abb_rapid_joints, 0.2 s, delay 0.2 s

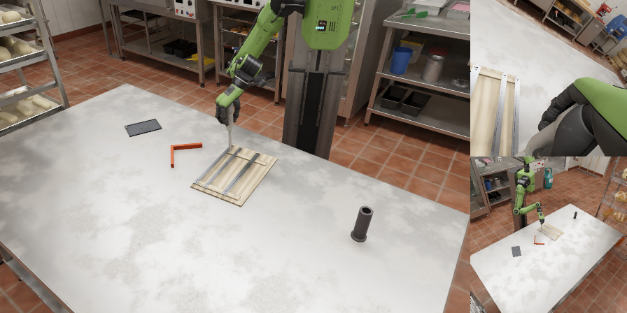R joints -5 31 131 -103 56, 399 -332 161, -1 -2 -100, 68 -73 1, 22, tips 16 21 124, 24 57 125, 6 58 125, -11 43 57. Torso joints 745. Base. Camera 1536 -102 845, -79 -14 -59, -18 98 0
MoveAbsJ [-4.9,31.3,131.0,-103.1,55.6], vmax, fine, tool0;
g_MoveTo 21.8;
Set_thumb [16.4,20.7,124.0];
Set_index [23.9,56.8,124.7];
Set_middle [6.3,58.3,125.3];
Set_ring [-10.6,43.3,57.1];
Set_torso [744.6];
Set_base [0.0,0.0,0.0];

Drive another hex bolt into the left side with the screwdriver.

MoveAbsJ [-4.6,31.3,131.4,-103.7,55.5], vmax, fine, tool0;
g_MoveTo 6.8;
Set_thumb [15.0,40.2,119.0];
Set_index [22.2,49.3,121.8];
Set_middle [5.3,48.3,120.3];
Set_ring [-9.8,43.2,55.9];
